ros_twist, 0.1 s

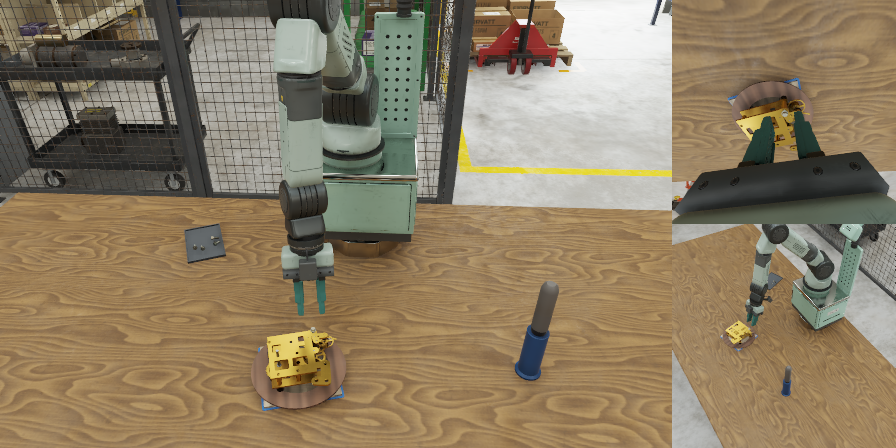R 386 -80 107, 24 4 -97, -17 98 0, 30. Camera 1105 63 806, -82 -10 -57, -10 99 -3

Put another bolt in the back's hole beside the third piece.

twist: {linear: {x: -0.072, y: -0.072, z: 0.034}, angular: {x: -0.15, y: 0.24, z: -0.18}}
gripper: {position: 0.030}
